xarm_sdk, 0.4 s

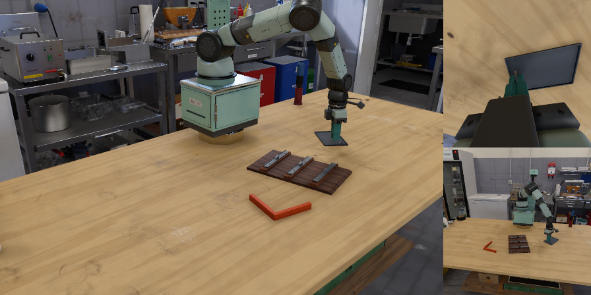R 363 285 33, 4 2 -100, -79 62 -1, 5. Camera 1220 -1065 647, -69 60 -40, 66 75 0
arm.set_servo_cartesian([363.2, 285.1, 33.2, -179.3, 2.4, -128.1])
arm.set_gripper_position(49)

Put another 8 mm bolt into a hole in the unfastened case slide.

arm.set_servo_cartesian([389.1, 244.2, 62.2, -167.9, 9.5, -144.6])
arm.set_gripper_position(42)
